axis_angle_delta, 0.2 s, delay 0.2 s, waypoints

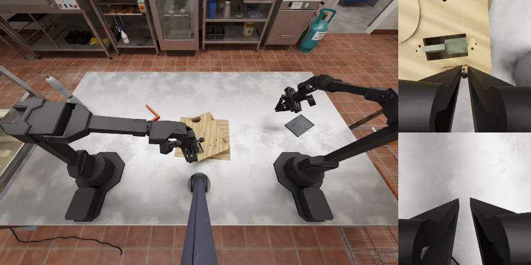R 391 -439 832, 5 32 -95, 100 -8 3, 12. L 140 21 838, 5 -19 -98, -98 -22 -1, 6. Head 0 60. Camera -93 0 1412, 50 0 -87, 0 -100 0

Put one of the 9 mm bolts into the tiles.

right position: -1.7 -4.0 -0.4; rotation: -0.38 -0.23 0.90 15.4
left position: 0.0 0.0 0.1; rotation: -0.71 -0.71 -0.02 0.9; gripper: 0.0
head: -0.2 0.0
